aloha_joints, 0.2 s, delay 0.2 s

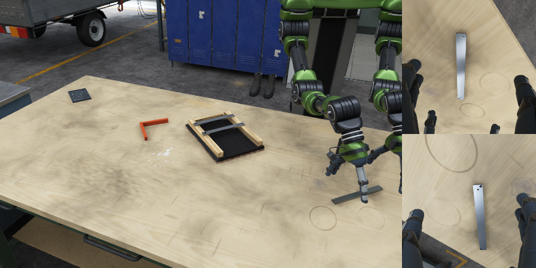R joints -3 60 53 14 -70 162, 841 -148 88, 7 3 -100, -92 -37 -8, 126, tips 0 -75 146, 12 74 147, -12 75 147. L joints -20 60 54 -19 -80 -137, 790 -14 91, 3 -17 -99, 93 37 -3, 126, tips 0 75 146, 12 -74 146, -12 -74 147. Torso joints 380. Base. Camera 1650 -556 764, -85 -5 -53, -6 100 0
[-0.348, 1.055, 0.945, -0.331, -1.391, -2.398, 1.00, 0.000, 0.075, 0.146, 0.012, -0.074, 0.146, -0.012, -0.074, 0.147, -0.051, 1.049, 0.927, 0.247, -1.225, 2.820, 1.00, 0.000, -0.075, 0.146, 0.012, 0.074, 0.147, -0.012, 0.075, 0.147, 0.380, 0.000, 0.000, 0.000]

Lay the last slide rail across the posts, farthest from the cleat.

[-0.347, 1.058, 0.935, -0.333, -1.387, -2.398, 1.00, 0.000, 0.075, 0.146, 0.012, -0.074, 0.147, -0.012, -0.073, 0.147, -0.051, 1.052, 0.917, 0.250, -1.219, 2.819, 1.00, 0.000, -0.075, 0.146, 0.012, 0.074, 0.147, -0.012, 0.074, 0.147, 0.380, -0.001, -0.002, -0.001]
